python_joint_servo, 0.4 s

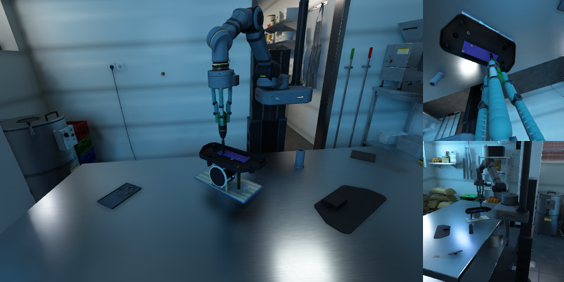R joints 38 3 34 86 -22 74 -84, 476 -367 276, -4 1 -100, 37 -93 -2, 35. Torso joints 819. Base. Camera 1288 -438 512, -93 2 -37, 5 100 -5
arm.servo_j([0.671, 0.056, 0.590, 1.494, -0.384, 1.290, -1.458])
arm.gripper.move(0.035)
torso.move(0.819)
base.move(0.000, 0.000, 0.000)

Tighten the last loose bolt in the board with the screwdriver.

arm.servo_j([0.670, 0.059, 0.596, 1.504, -0.375, 1.269, -1.453])
arm.gripper.move(0.000)
